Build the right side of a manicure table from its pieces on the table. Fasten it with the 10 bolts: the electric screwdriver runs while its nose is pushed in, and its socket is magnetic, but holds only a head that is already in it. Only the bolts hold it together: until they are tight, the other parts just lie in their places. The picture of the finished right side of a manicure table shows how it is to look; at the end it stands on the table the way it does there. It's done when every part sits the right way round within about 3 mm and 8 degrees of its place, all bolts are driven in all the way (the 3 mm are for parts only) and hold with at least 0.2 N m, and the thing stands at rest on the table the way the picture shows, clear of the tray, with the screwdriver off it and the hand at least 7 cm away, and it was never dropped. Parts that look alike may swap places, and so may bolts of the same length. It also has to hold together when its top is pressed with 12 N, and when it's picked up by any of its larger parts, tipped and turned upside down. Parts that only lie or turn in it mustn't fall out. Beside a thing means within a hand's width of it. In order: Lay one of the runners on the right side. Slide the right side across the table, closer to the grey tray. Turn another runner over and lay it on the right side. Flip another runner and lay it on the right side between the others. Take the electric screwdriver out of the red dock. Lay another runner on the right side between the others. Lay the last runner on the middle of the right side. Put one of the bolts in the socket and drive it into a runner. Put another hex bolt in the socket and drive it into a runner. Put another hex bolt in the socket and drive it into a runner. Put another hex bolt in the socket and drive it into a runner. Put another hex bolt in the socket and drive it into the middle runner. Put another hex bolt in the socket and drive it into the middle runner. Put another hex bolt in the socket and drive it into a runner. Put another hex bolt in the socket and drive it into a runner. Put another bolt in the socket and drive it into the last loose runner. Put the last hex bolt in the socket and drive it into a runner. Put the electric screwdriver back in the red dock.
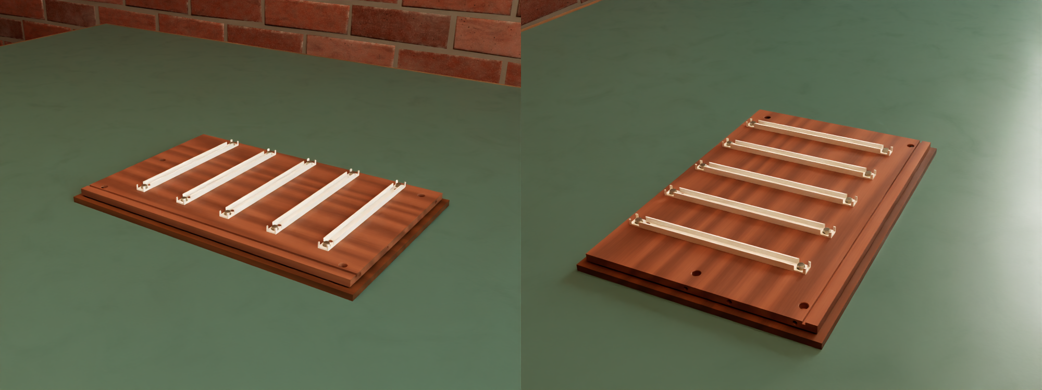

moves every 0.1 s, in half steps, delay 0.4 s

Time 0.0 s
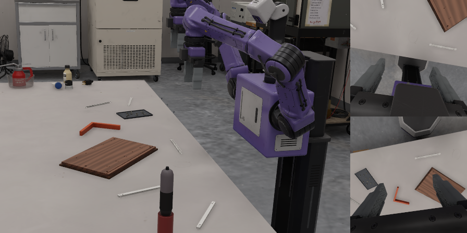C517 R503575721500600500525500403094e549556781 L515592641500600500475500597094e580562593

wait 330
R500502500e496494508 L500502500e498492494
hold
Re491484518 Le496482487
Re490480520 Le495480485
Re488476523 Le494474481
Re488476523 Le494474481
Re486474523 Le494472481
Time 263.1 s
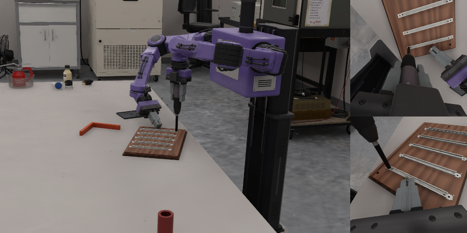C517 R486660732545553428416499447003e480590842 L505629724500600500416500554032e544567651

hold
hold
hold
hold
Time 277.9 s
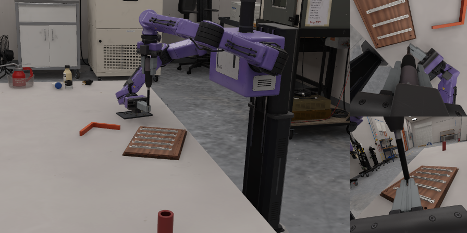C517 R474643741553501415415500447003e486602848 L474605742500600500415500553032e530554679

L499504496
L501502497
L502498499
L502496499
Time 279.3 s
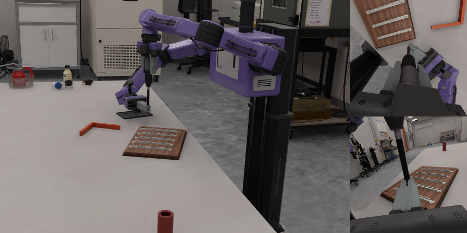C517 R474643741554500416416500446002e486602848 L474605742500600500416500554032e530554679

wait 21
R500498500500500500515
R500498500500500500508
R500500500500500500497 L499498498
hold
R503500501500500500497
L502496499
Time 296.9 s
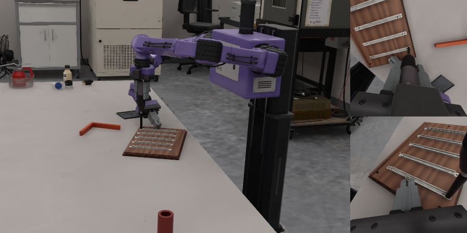C517 R486660732546553428416500446002e483598845 L468629729500600500416500554032e529568672

hold
hold
hold
hold
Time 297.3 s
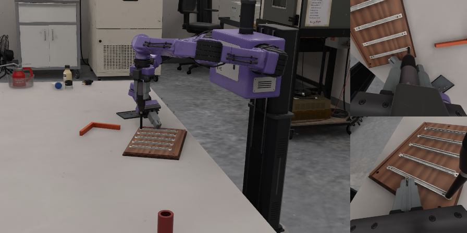C517 R486660732546553428416500446002e483598845 L468629729500600500416500554032e529568672

hold
hold
hold
hold
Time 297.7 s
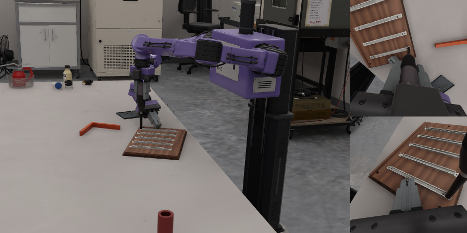C517 R486660732546553428416500446002e483598845 L468629729500600500415500553032e529568672

hold
hold
hold
hold
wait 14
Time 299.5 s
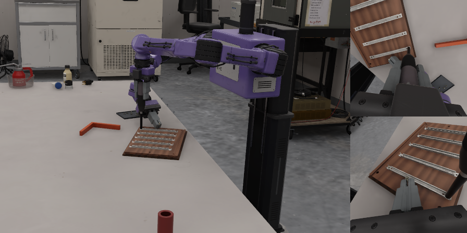C517 R486660732546553428416500446002e483598845 L468629729500600500416500554032e529568672

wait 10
L499506498
L499500498500496500500
L499496498500494500500
L499492498
L499488498500496500500
L499482498
R500502500 L501466502
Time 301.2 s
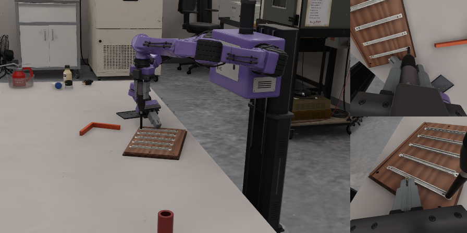C517 R486660732546553428416500446002e483598845 L468628729500600500415500552032e529568672

L504454507
R497492503500502500500 L508436518
R494478506497502499500 L513420529500502500500
R482458516490500495500 L519402540498504501500
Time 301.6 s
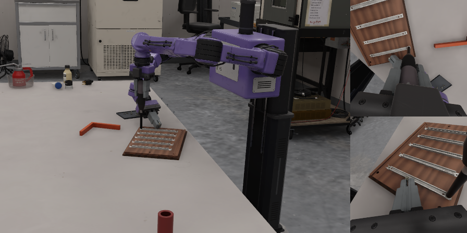C517 R486660732546553429416500446002e483598845 L468626729500600500414500551032e530567672

R467444529480500490500 L526390549
R452438540472500484500 L526394549500504500500
R443436547467500481500 L524412543500504500500
R448444541469500482500e519516521 L516438531
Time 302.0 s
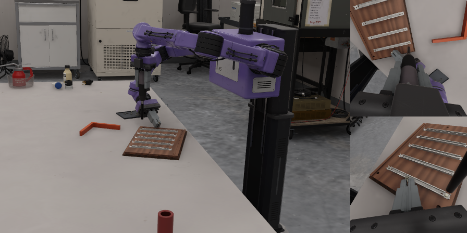C517 R485657733546551427415500447003e483597847 L469613733500600500414500551032e530560675

R461456531477498486500 L510464518
R477472520486498490500 L504482507
hold
R497496503497500499500
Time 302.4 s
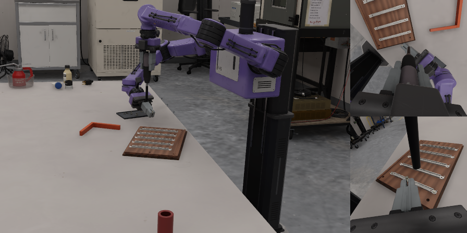C517 R476646740550534420415499447003e487598852 L473598740499600500416500554032e531551680

R500500500
hold
hold
hold
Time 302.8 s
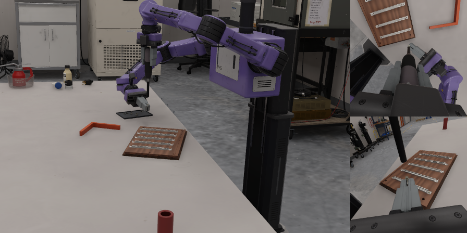C517 R473643742552527419416500446003e488599853 L473596741500600500416500554032e532550681

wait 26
L501502502
L501510502
L501520502
L498528501
L500532500
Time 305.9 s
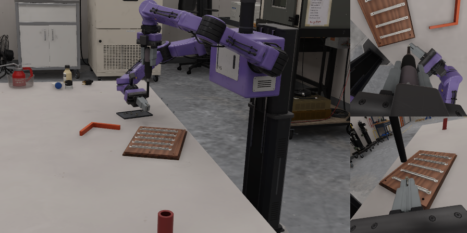C517 R473643742551527419416499446003e488599853 L473596741500600500416500554032e532550681

L501530502
L501524502
R500498500 L500516500
L502512499
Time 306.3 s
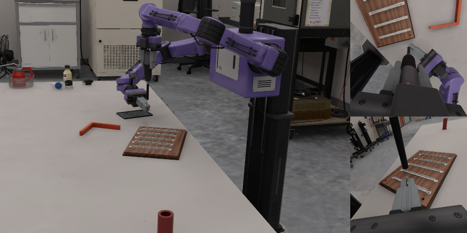C517 R473643742551527419416499446003e488599853 L473600741500600500416500554032e531552681

R500498500497500499500 L502510499
R501498497489500493500
R503496497479500488500
R503494497472500484500
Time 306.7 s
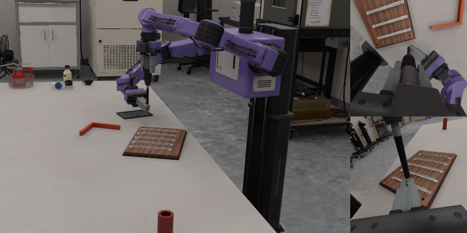C517 R473643742551528419416500446003e488599853 L473604742500600500416500554032e530554680

R501494497469500482500
R501494497469500480500
R503494495471500480500
R503494495471500482500e509544482
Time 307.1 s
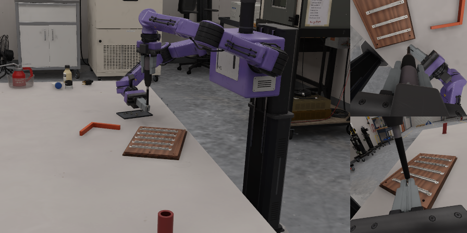C517 R474643742553518417416500446003e488602852 L473604742500600500416500554032e530554680

R503494495472500484500
R501496497479502488500
R502496499492502494500
R501498502508500506500 L502508499
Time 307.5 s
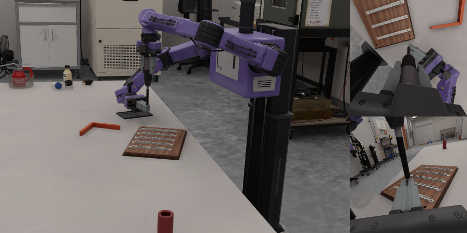C517 R474643741554498416416500446003e489608849 L473604742499600500416500554032e530554680

R503498501519500513500 L502512499
R501498502518500511500
L504508499
L504508499
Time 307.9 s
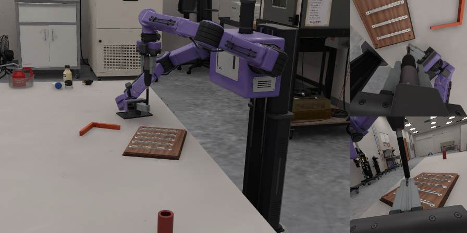C517 R474643741553491416415500447003e490611848 L473604742500600500416500554032e530554680

hold
L501506502
hold
L499504503
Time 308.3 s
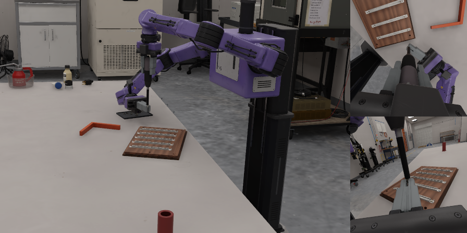C517 R474643741553501415415500447003e489608850 L473605742499600500416499554032e530555679

L498504501
L497504497
R502498499
R500500500500500500500 L502498499500500500500
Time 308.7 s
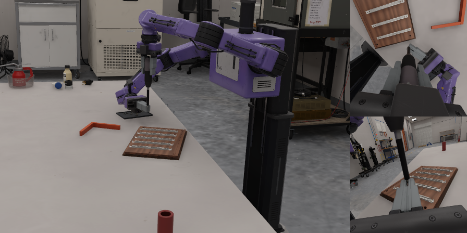C517 R474643742553501415415500447003e489608850 L473606742499600500415500553032e530555680

hold
hold
hold
hold
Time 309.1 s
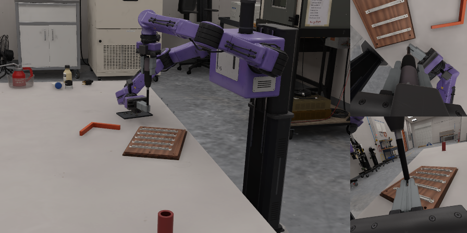C517 R474643741553501415415500447003e489608850 L473605742500600500415500553032e530555680

hold
hold
hold
hold
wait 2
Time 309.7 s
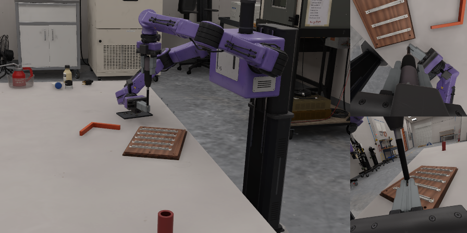C517 R474643742553501415415500447003e489608850 L473605742500600500415500553032e530555680

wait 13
R502498499500500500514
R502498499500500500507
R502500499500500500497 L500498500
R500500500
R500500500500500500497 L501494502
hold
R499500503
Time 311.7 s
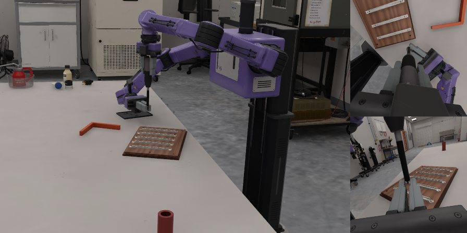C517 R474643741553501415415500447014e489608850 L473606742500600500415500553032e530555680

R493502513 L504494492
R486502523499500503500 L505494484
R482506535496500514500 L503500468
R479506540492500530500 L496510453
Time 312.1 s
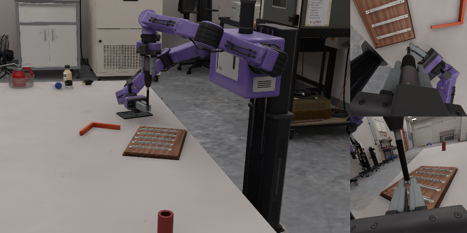C517 R474643742553501415415500447011e489608850 L473605742500600500415500553032e530555680

R485508540485496553500 L484528434
R489508537480494576500 L472544417
R496510533475488594500e515488527 L463556407
R496510533472484605500 L461562403
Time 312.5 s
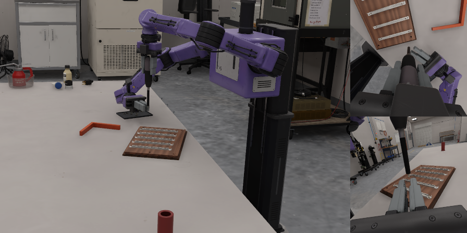C517 R471644746553503415415493447011e490607852 L474606738500600500415500553032e531555677

R496510533471478610500 L469558420
R494508535470474612500 L477554440
R496508535471468610500e515486527 L487542464
R496508535471462610500 L495528483
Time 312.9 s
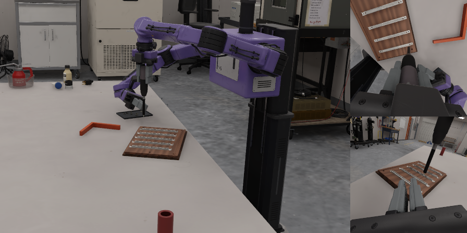C517 R469646752552517417433447447011e492604856 L468614723500600500415500553032e533559669

R496510535475456606500 L500514494
R494510535475450606500 L502506499
R494508535476446604500e512488517
R494508535477442601500
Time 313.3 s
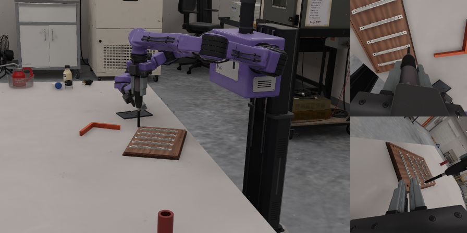C517 R468647758549536421490412454011e494602861 L465622715500600500415500553032e533564666

R495508537480436596500
R495508537481432594500
R495508537482428591500 L502498499
R492508536484424589500e512492513
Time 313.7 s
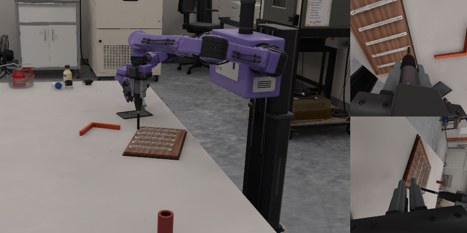C517 R467649764545553428554420474011e496599865 L465624715500600500415500553032e533564666

R495508537487418586500
R495510537488416583500 L500498500
R493508538491412578500
R493508538492408576500
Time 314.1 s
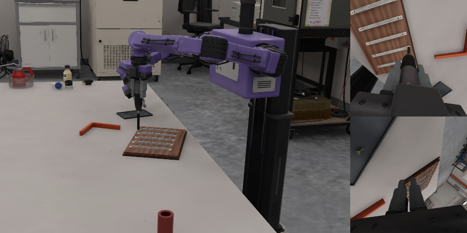C517 R466650771539569439591461513011e498597867 L465624715500600500415500553032e533564666

R493506538495404571500e506498506
R495506537498402568500
R494506540501400563500
R493506538504398560500
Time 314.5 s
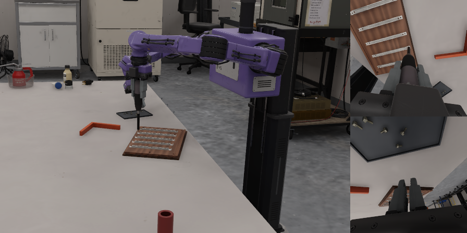C517 R465652777531582452580505560011e499595868 L465624715500600500415500553032e533564666

R491506538507396555500e503500501
R492506536509394550500
R493506538512390545500
R491504538514390539500
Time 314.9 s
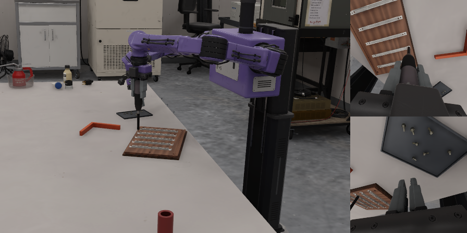C517 R463653783522592467527527592011e500595870 L465624715500600500415500553032e533564666

R491504538517390534500e500504500
R490506537520392529500
R493512531518404524500
R494518527516422516500
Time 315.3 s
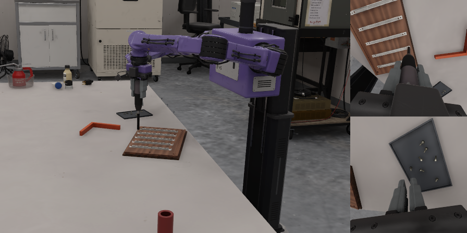C517 R462654790511598483460520589011e501594870 L465624715500600500415500553032e533564666

R498526520511448509500
R499530511508470506500
R501528504
R503520501
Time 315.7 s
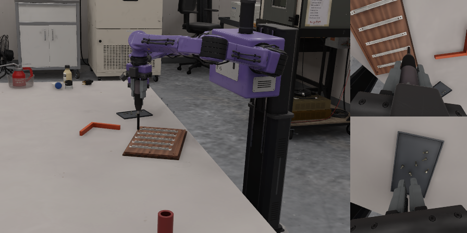C517 R460656795502600497416503553011e501595870 L465624715500600500415500553032e533564666

R502512499
R502506499500500500500
hold
hold
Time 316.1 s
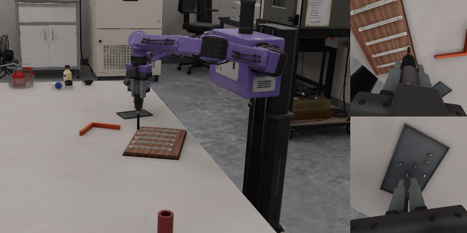C517 R460660797500600501409499542011e501596869 L465624715500600500415500553032e533564666

hold
hold
hold
hold
hold
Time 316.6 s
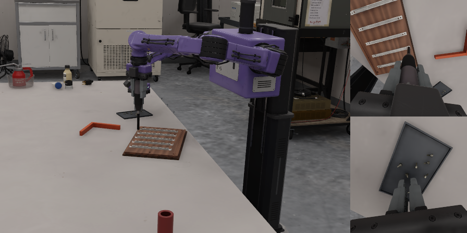C517 R460661797500600501409499542011e501596869 L465624715500600500415500553032e533564666

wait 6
L503500501
L503502503
R500502500 L505506503
R500506500 L505508503
R500512500 L503510503
R502518499 L501510502
R502520499 L501508502
R502518499
R500514500 L502502499
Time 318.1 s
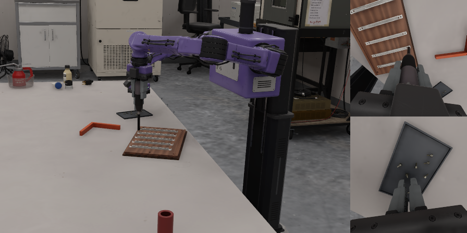C517 R460662797500600501409499542011e501597869 L466625715500600500415500553032e533565666

hold
hold
hold
hold
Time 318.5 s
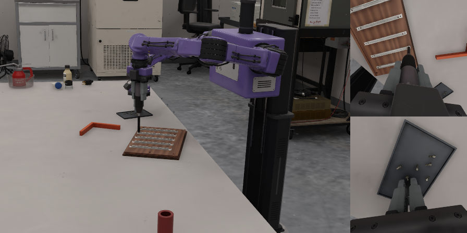C517 R460665796500600501409499542011e501598869 L466626716500600500415500553032e533566666

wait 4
R500500500500500500497
hold
R500500500500500500497
hold
hold
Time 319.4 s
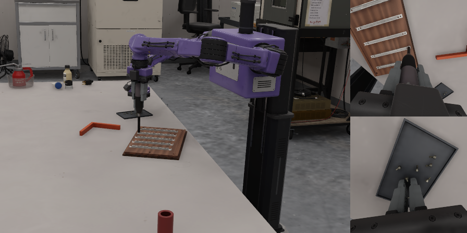C517 R460666796500600501409499542009e501598869 L466627715500600500415500553032e533566665

hold
hold
R502500499500500500509
hold
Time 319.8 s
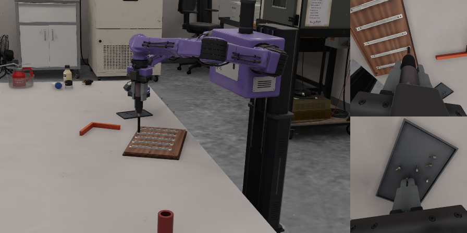C517 R460666797500600501409499542002e501598869 L466627715500600500415500553032e533566665

hold
hold
hold
hold
hold
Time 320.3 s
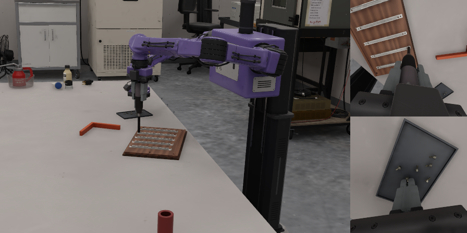C517 R460666796500600501409499542002e501598869 L466627715500600500415500553032e533566665

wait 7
R501494502e503506501
R501486502 L502502499
R502470499500504500500 L502506499
R501456496499508498500 L502510499
R503456489497524497500 L502512499
R503466482494544494500 L501516497
R506482471491570490500 L499518498
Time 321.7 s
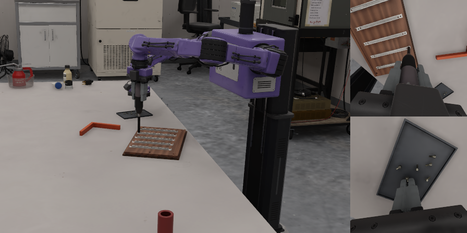C517 R460664797500600501409499542003e501598869 L466627715500600500415500553032e533566665

R508492460490592487500
R510496453488606481500e490510487 L499514498
R511498448489612478500
R511498448490614474500
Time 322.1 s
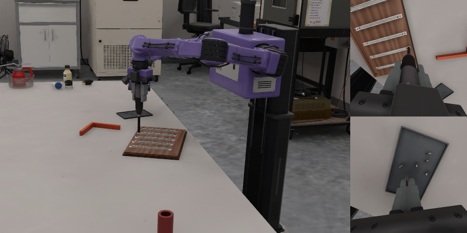C517 R461657794502600497421503561003e500596869 L466628715499600500415499553032e533567665

R511500448493614471500e490510488
R514500450494614468500
R512500450496614466500
R512500450498612461500e492508488
